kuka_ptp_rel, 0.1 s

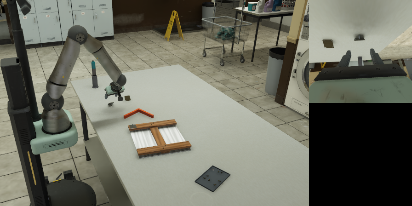R joints -1 21 3 128 58 52 40, 408 175 81, -9 67 -74, -99 -13 0, 60. Torso joints 405. Base. Camera -35 -1540 919, 36 82 -45, 92 -40 0

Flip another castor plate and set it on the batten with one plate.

PTP_REL {A1 -0.04, A2 0.92, A3 0.31, A4 0.05, A5 0.88, A6 -0.39, A7 -0.87}
